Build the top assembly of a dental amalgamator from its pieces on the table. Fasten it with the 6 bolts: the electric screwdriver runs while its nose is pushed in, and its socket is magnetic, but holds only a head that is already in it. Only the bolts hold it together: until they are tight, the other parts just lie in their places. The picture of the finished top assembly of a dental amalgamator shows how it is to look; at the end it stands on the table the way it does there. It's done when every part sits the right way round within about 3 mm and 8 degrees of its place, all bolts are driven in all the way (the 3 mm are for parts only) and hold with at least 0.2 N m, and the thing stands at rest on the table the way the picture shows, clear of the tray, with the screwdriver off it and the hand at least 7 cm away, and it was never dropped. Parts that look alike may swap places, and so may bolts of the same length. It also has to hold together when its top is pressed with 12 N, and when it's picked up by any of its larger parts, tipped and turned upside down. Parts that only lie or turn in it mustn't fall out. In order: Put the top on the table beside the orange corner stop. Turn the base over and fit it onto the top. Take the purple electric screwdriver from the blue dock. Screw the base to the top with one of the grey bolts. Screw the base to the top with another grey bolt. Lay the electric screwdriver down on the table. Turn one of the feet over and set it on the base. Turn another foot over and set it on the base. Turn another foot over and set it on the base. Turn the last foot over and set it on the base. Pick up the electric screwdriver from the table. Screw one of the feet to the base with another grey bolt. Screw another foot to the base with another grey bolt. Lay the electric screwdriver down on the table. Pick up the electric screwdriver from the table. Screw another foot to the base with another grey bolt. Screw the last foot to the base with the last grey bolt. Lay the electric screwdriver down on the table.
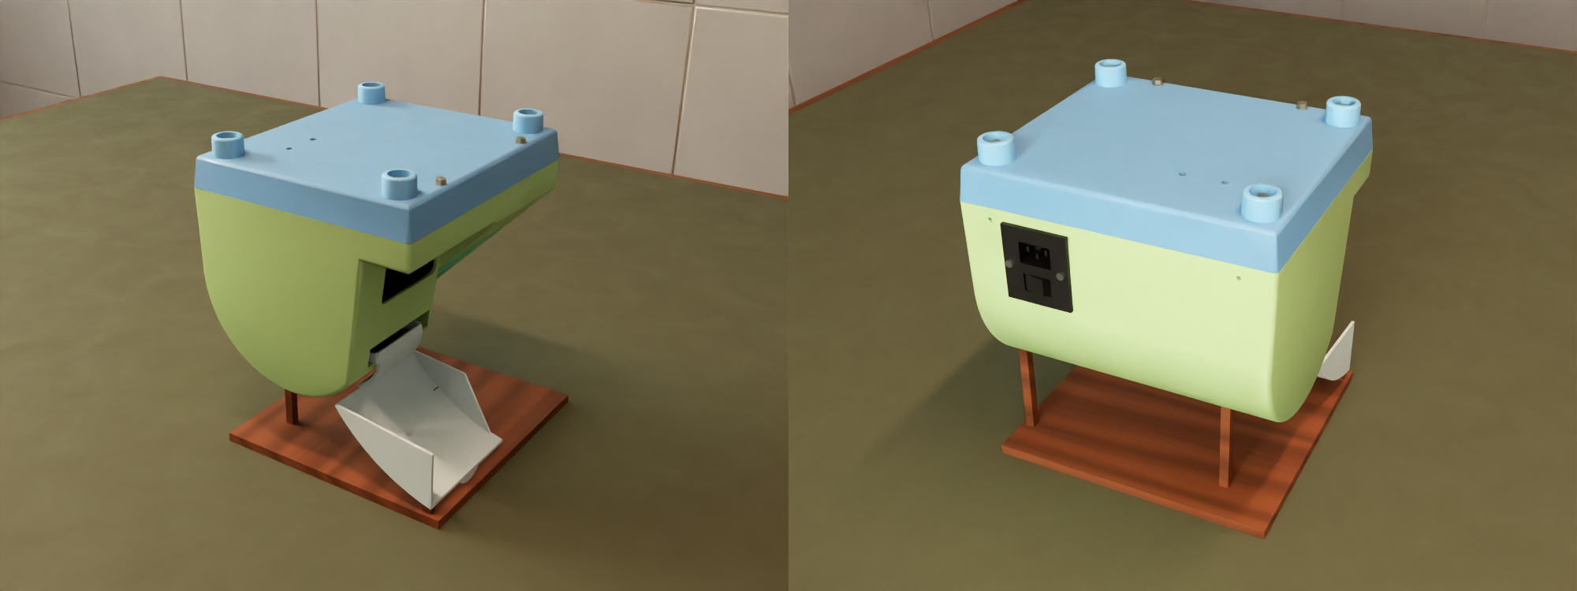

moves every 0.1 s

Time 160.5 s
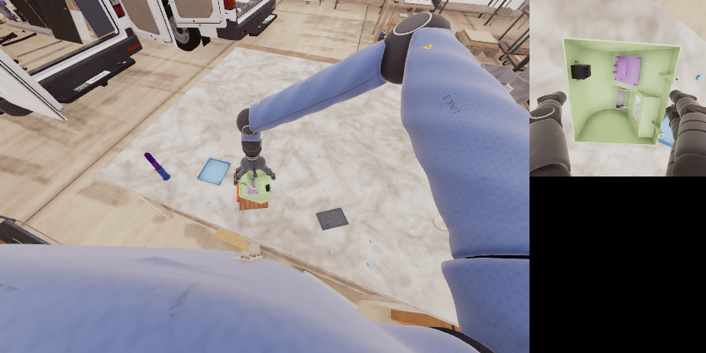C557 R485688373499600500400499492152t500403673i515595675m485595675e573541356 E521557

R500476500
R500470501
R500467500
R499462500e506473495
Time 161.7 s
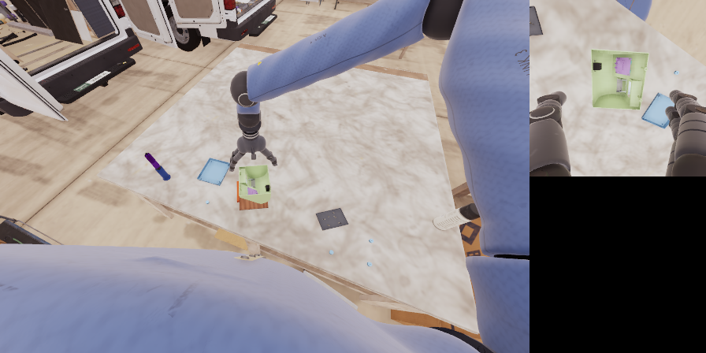C557 R485659373499600500400499492152t500403673i515595675m485595675e577519352 E521557

hold
R499499499500499500500
hold
R499499499 B500501500
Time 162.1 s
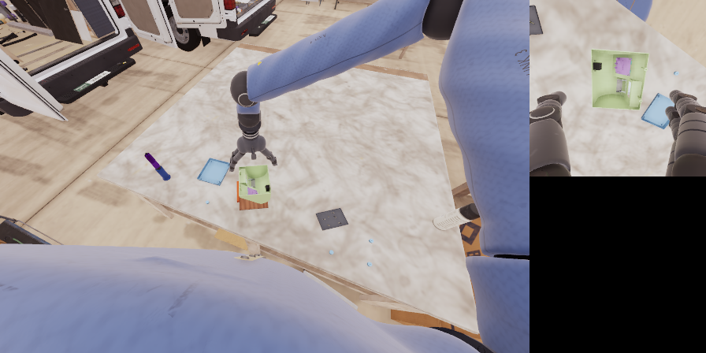C557 R485659373499600500400499491152t500403673i515595675m485595675e577519352 E521557

B500504500
B500508500
B500513500
B500517500
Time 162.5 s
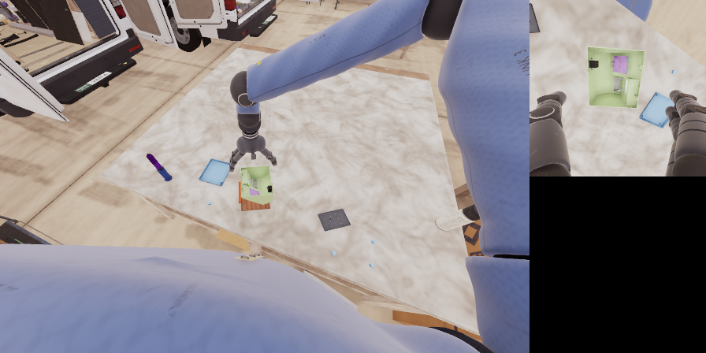C557 R484659373499600500400499491152t500403673i515595675m485595675e577519352 E521557

B500521500
B500526500
B500529500
B500533499
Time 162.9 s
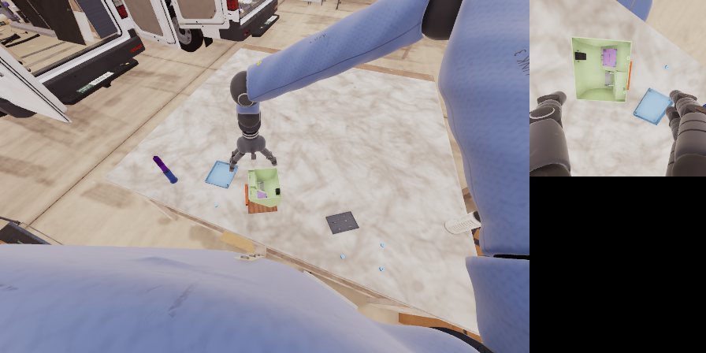C557 R485659373499600500400499491152t500403673i515595675m485595675e578519351 E521557

B500537499
B500542500
B500545500
B500548500
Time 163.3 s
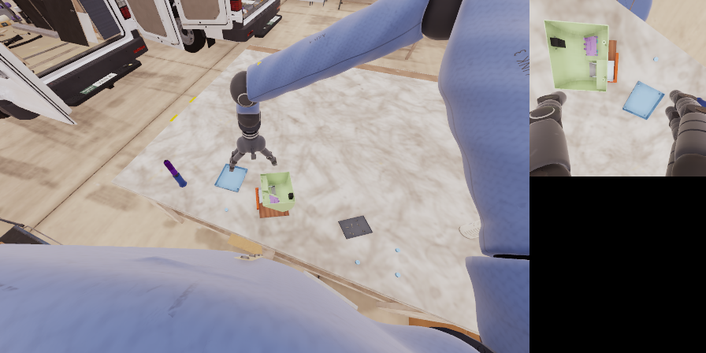C557 R484659373499600500400499491152t500403673i515595675m485595675e579519351 E521557

B500550500
B500554500
B500557499
B499560499
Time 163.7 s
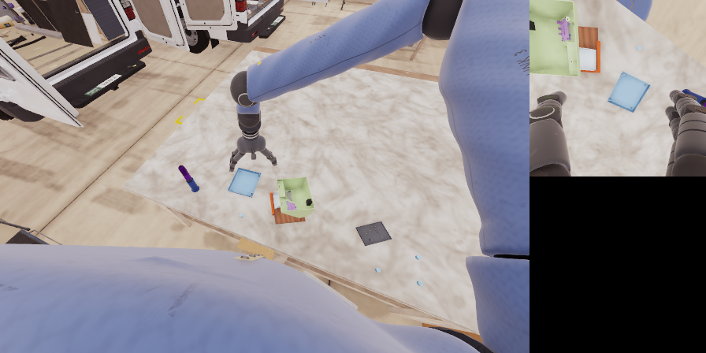C557 R485659373499600500400499491152t500403673i515595675m485595675e580519351 E521557

B499562500
B500564500
B500566499
B500568499
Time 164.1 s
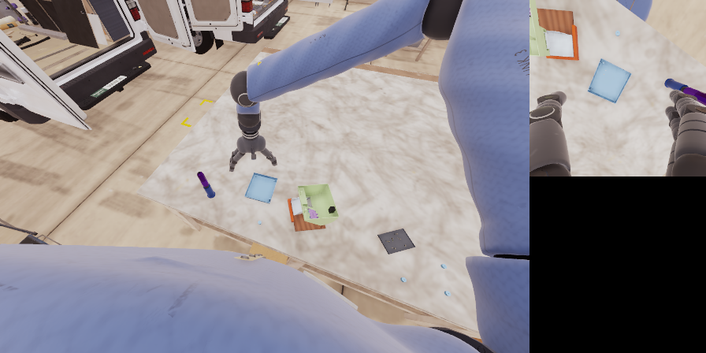C557 R485659373499600500400499491152t500403673i515595675m485595675e580519351 E521557

B500570500
B500570500
B500571500
B500572499
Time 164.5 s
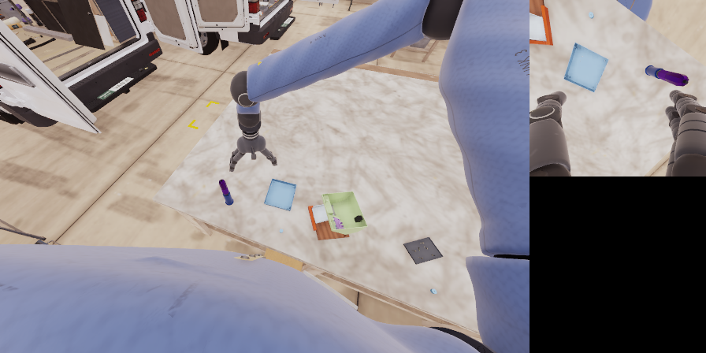C557 R485659373499600500400499491152t500403673i515595675m485595675e581519350 E521557

R499499499 B500573499
B500573500
B500575500
B500574499
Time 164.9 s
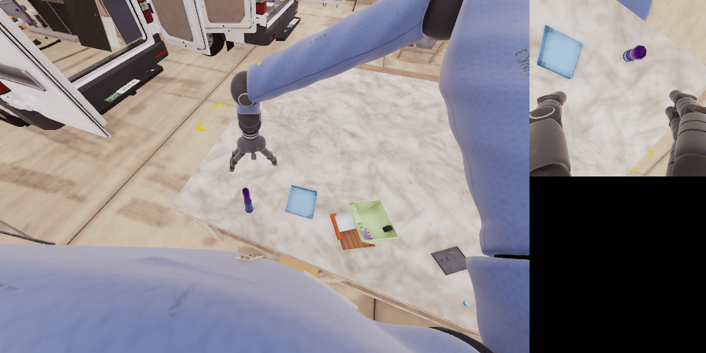C557 R485659373499600500400499491152t500403673i515595675m485595675e581519350 E521557

B499573499
B499572500
B500570500
B500570499
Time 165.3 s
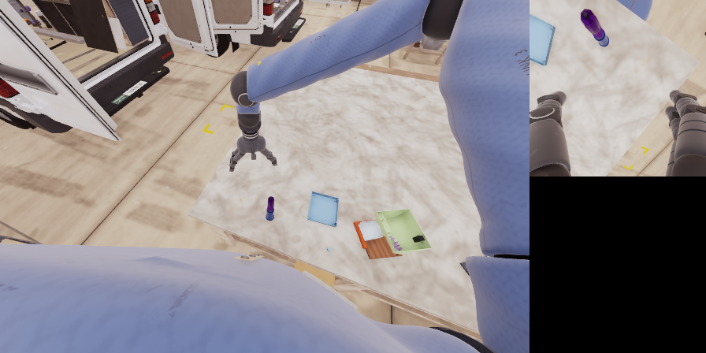C557 R485659373499600500400499491152t500403673i515595675m485595675e581519351 E522557

B500568499
B500568500
B500565500
B500563499
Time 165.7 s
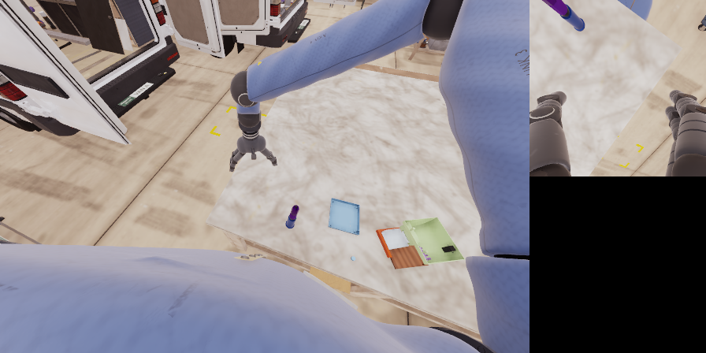C557 R485659372499600500400499491152t500403673i515595675m485595675e581519350 E522557

B500560499
B500558500
B500555500
B500551500
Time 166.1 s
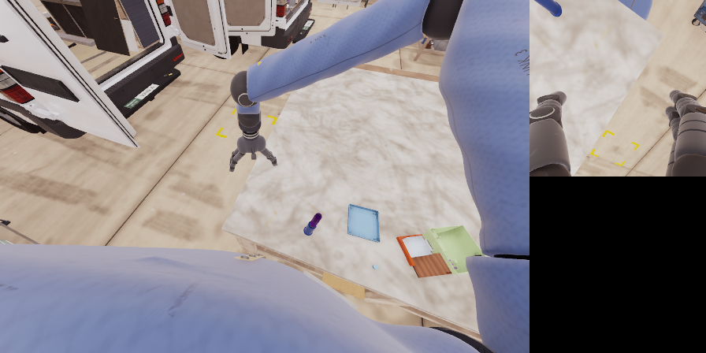C557 R485659373499600500400499491152t500403673i515595675m485595675e580519351 E522557

B500549500
B500546500
B500542499
B499537499
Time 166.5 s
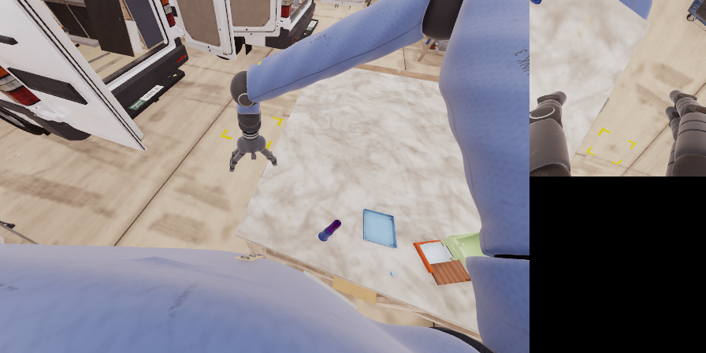C557 R485659372499600500400499491152t500403673i515595675m485595675e580519351 E522557

B499534500
B500531500
B500526500
B500522500
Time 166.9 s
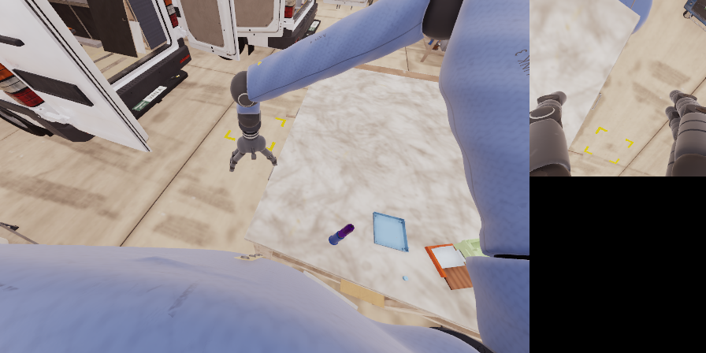C557 R485659373499600500400499491152t500403673i515595675m485595675e579519351 E522557

B500518500
B500513500
B500509500
B500505500
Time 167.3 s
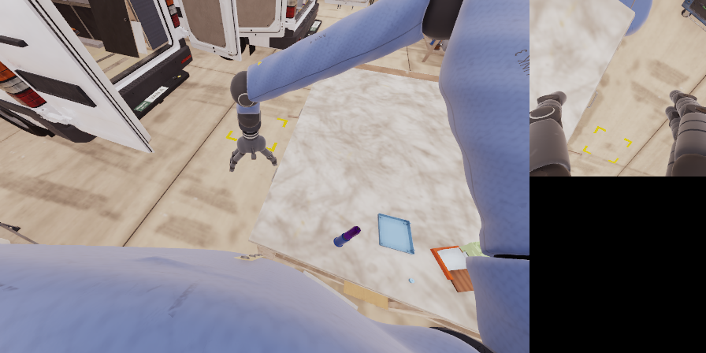C557 R485659372499600500400499491152t500403673i515595675m485595675e578519352 E522557

hold
hold
hold
hold
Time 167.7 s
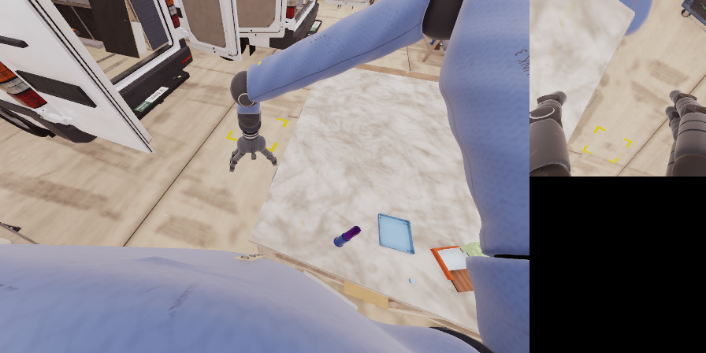C557 R485659373499600500400499491152t500403673i515595675m485595675e577519352 E521557

hold
hold
hold
hold
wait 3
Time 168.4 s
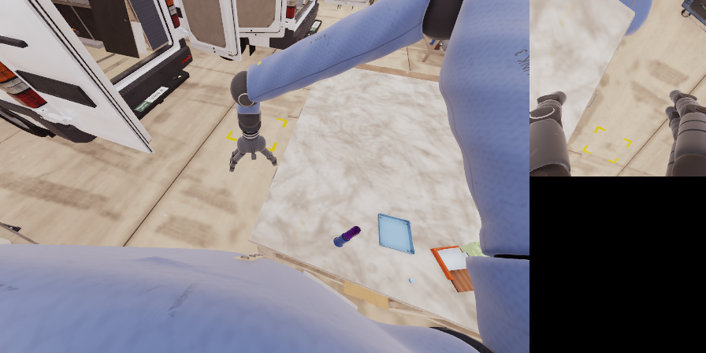C557 R485659373499600500400499491152t500403673i515595675m485595675e577519352 E521557

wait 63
Rt500503502i500498502m500498502
R503500498t500511503i500490503m500489503
R508502496t500511503i500488503m500488503
R517504494500501501500t500509501i500489501m500489501
